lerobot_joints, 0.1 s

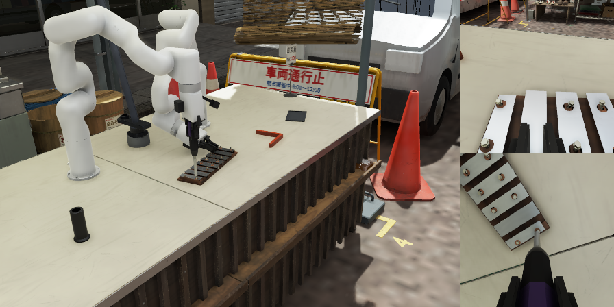R joints 27 0 -1 120 0 60 -44, 477 -129 207, -1 0 -100, 94 -34 -1, 28. L joints 76 21 -6 148 -89 65 168, 359 92 41, 90 24 -37, 26 -96 0, 13. Camera 1492 -1143 757, -58 70 -41, 78 63 -3
{"right_j1.pos": 27.0, "right_j2.pos": 0.4, "right_j3.pos": -1.3, "right_j4.pos": 119.9, "right_j5.pos": 0.2, "right_j6.pos": 60.1, "right_j7.pos": -44.4, "right_grip.pos": 32, "left_j1.pos": 76.1, "left_j2.pos": 20.7, "left_j3.pos": -6.1, "left_j4.pos": 148.4, "left_j5.pos": -89.4, "left_j6.pos": 65.5, "left_j7.pos": 168.3, "left_grip.pos": 15}

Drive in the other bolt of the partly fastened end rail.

{"right_j1.pos": 27.0, "right_j2.pos": 0.7, "right_j3.pos": -1.3, "right_j4.pos": 119.8, "right_j5.pos": 0.2, "right_j6.pos": 59.7, "right_j7.pos": -44.4, "right_grip.pos": 0, "left_j1.pos": 75.7, "left_j2.pos": 21.4, "left_j3.pos": -6.2, "left_j4.pos": 148.4, "left_j5.pos": -90.4, "left_j6.pos": 64.2, "left_j7.pos": 169.0, "left_grip.pos": 15}
